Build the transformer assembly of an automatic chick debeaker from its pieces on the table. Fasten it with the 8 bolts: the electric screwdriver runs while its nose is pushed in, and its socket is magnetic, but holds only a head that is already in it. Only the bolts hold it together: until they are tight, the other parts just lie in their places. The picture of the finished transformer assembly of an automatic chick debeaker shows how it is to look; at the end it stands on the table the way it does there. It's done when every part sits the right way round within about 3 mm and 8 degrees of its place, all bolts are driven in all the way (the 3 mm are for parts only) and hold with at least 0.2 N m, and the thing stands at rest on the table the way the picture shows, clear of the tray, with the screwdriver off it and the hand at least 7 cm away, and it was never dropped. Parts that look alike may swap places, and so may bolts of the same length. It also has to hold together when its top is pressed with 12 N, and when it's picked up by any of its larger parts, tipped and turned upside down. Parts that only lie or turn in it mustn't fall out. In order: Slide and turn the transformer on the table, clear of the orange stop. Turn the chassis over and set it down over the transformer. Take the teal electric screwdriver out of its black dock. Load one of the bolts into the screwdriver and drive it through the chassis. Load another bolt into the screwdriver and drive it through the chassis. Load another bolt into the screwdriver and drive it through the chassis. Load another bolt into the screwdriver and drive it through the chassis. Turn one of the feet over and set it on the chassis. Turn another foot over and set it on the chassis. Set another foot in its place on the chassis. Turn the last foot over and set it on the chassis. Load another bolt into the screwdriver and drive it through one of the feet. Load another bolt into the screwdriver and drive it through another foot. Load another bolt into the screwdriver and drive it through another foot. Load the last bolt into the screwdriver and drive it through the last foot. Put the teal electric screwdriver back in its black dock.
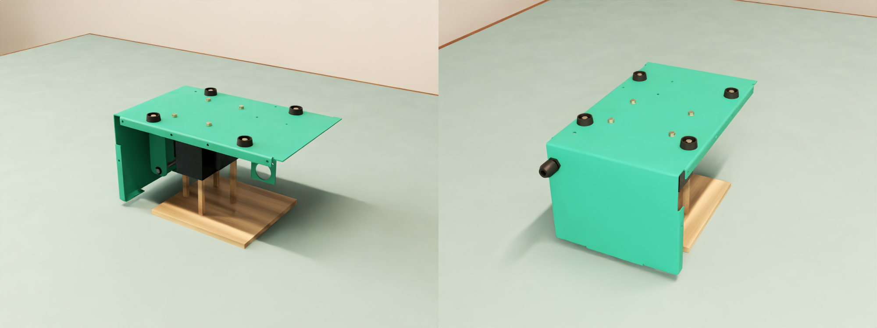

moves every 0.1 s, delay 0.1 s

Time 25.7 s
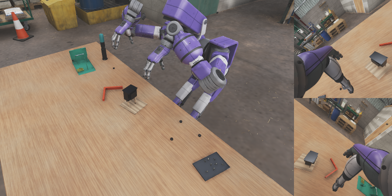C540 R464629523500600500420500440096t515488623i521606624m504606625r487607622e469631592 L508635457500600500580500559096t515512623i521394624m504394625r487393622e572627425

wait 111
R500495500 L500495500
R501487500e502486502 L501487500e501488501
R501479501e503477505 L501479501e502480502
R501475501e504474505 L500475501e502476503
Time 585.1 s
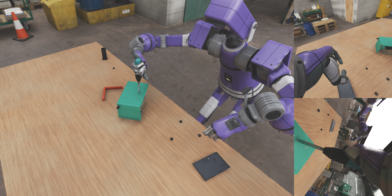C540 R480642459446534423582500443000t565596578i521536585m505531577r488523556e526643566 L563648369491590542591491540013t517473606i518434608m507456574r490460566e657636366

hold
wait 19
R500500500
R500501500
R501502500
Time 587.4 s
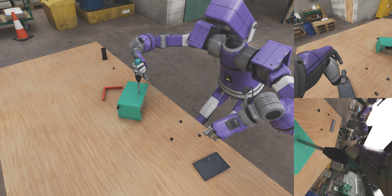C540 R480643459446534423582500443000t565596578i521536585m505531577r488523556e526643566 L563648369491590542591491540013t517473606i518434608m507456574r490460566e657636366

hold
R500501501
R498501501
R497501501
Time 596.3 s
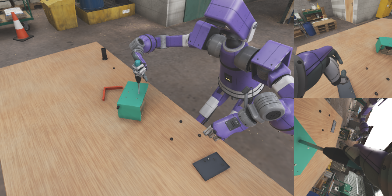C540 R480645459446535423582501443000t565596578i520536585m505531577r488523556e526644566 L563648369491590542591491540013t517473606i518434608m507456574r490460566e657636366

hold
hold
hold
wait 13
R500494500
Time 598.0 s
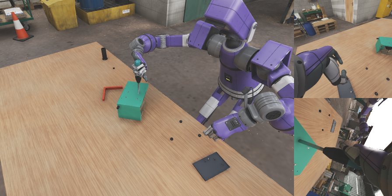C540 R480644459446534423582501443000t565596578i520536585m505531577r488523556e526643567 L563648369491590542591491540013t517473606i518434608m507456574r490460566e657636366

R500485500
R500475500
R501472500
R500478500
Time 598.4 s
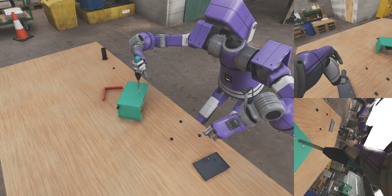C540 R480637459446534423582501443000t565596578i521536585m505531577r488523556e525642566 L563648369491590542591491540013t517473606i518434608m507456574r490460566e657636366

hold
hold
hold
R501499501
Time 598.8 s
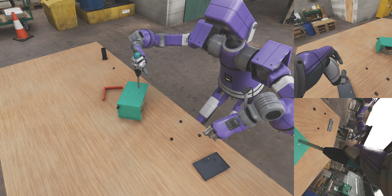C540 R480634459446534423582500443000t565596578i521536585m505531577r488523556e524641565 L563648369491590542591491540013t517473606i518434608m507456574r490460566e657636366

hold
hold
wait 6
Re500507496
R501499500e499519489
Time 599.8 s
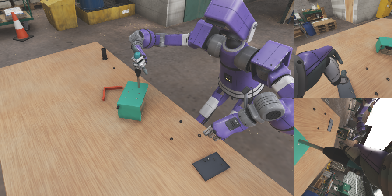C540 R480633459446534423582500443000t565596578i521536585m505531577r488523556e524640565 L563648369491590542591491540013t517473606i518434608m507456574r490460566e657636366

Re499527484
Re499528481
Re500528477
Re500527474
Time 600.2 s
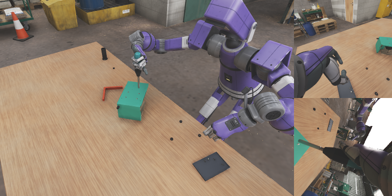C540 R480633459446534423582500443000t565596578i521536585m505531577r488523556e524651558 L563648369491590542591491540013t517473606i518434608m507456574r490460566e657636366

Re500521478
hold
R500499500
hold
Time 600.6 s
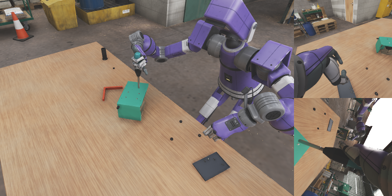C540 R480634459446534423582500443000t565596578i521536585m505531577r488523556e524660550 L563648369491590542591490540013t517473606i518434608m507456574r490460566e657636366

R500499500
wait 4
R499498502501501499500
R495497507501504499500
R490494512500506500500
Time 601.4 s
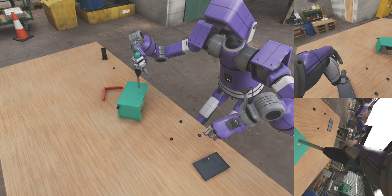C540 R480633459446534423582500442000t565596578i521536585m505531577r488523556e523659550 L563648369491590542591491540013t517473606i518434608m507456574r490460566e657636366

R487493515500507500500
R484491517501509500500
R481489520501512500500
R480488522500513500500
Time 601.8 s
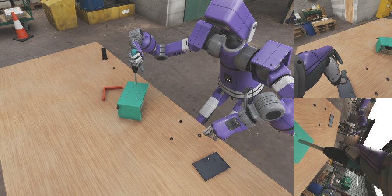C540 R474631466437534430575500434000t565596578i521536585m505531577r488523556e524657554 L563648369491590542591491540013t517473606i518434608m507456574r490460566e657636366

R480488522501513499500
R480487520501512499500
R481487518500511500500
R485491515500509500500
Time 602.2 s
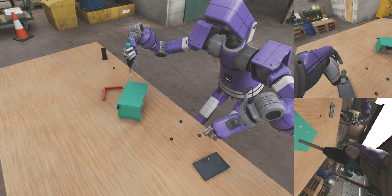C540 R465626476425535443561500421000t565596578i521536585m505531577r488523556e525653558 L563648369491590542591491540013t517473606i518434608m507456574r490460566e657636366

hold
R499498502
hold
hold
hold
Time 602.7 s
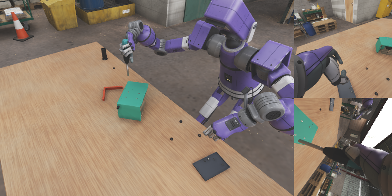C540 R460623480421534449554500416000t565596578i521536585m505531577r488523556e525652560 L563648369491590542591491540013t517473606i518434608m507456574r490460566e657636366

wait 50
B498496500
B494490500
B491485500
B488479500
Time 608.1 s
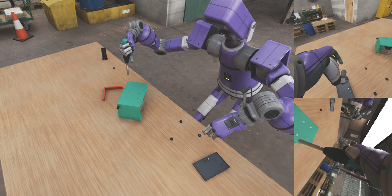C540 R460623483421534449554500416000t565596578i521536585m505531577r488523556e525652562 L563648372491590542591490540013t517473606i518434608m507456574r490460566e656636368

B485474500
R500500501 B482470501
B481468501
B479466501
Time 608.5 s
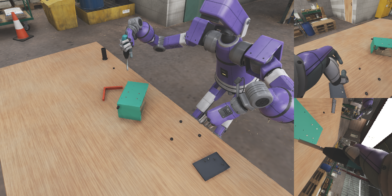C540 R459623496421534449554500416000t565596578i521536585m505531577r488523556e523652574 L561648386491590542591490541013t517473606i518434608m507456574r490460566e655636380

B479465500
B479464500
B479465500
B481468500
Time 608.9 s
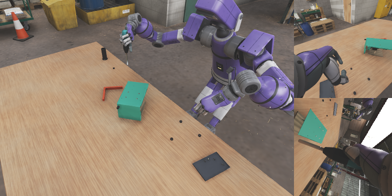C540 R457623514421534449555500416000t565596578i521536585m505531577r488523556e521652592 L560648404491590542591491541013t517473606i518434608m507456574r490460566e653636398

B483471501
B485475501
B488480500
B491484500
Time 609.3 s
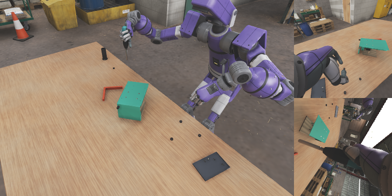C540 R455624528421534449555500416000t565596578i521536585m505531577r488523556e520652607 L558647418491590542591491541013t517473606i518434608m507456574r490460566e652636413

B494490500
B497496500
hold
hold
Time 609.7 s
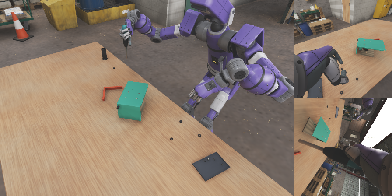C540 R455623532421534449555500416000t565596578i521536585m505531577r488523556e519652612 L558648422491590542591491541013t517473606i518434608m507456574r490460566e652636419

hold
hold
hold
hold
hold
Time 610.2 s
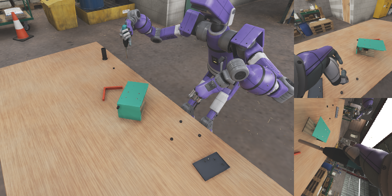C540 R455623532421534449555500416000t565596578i521536585m505531577r488523556e519652612 L558648422491590542591491541013t517473606i518434608m507456574r490460566e652636419

hold
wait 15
L501505499499501500500
L505520496495503500500
L508533493492505500500
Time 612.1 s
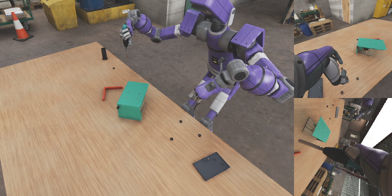C540 R455623532421534449555500416000t565596578i521536585m505531577r488523556e519652612 L558650422491591541591491540013t517473606i518434608m507456574r490460566e652636419

L509537492492506500500
L509537491491506500500
L509536492491506500500
L509536492491507500500
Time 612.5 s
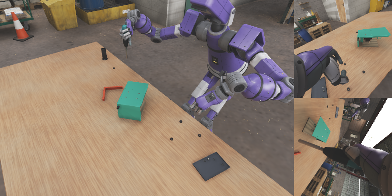C540 R455623532421534449555500416000t565596578i521536585m505531577r488523556e519652612 L562666417494596529595496532013t517473606i518434608m507456574r490460566e659638421

L509537491491507500500
L509536490491506500500
L509536491491506500500
L509536492491506500500
